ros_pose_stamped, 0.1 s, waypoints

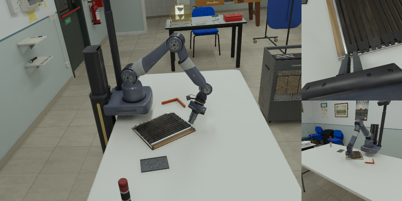R 432 -149 44, -43 -30 -85, -58 82 0, 10. Base. Camera 399 -1564 986, -13 87 -48, 99 9 -10
pose: {position: {x: 0.4317, y: -0.1486, z: 0.0437}, orientation: {x: 0.290, y: -0.918, z: 0.084, w: 0.259}}
gripper: {position: 0.0100}
base: {forward: 0.0000, left: 0.0000, turn_left: 0.000}

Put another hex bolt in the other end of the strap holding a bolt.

pose: {position: {x: 0.4308, y: -0.1480, z: 0.0458}, orientation: {x: 0.288, y: -0.920, z: 0.081, w: 0.253}}
base: {forward: -0.0001, left: 0.0005, turn_left: 0.000}
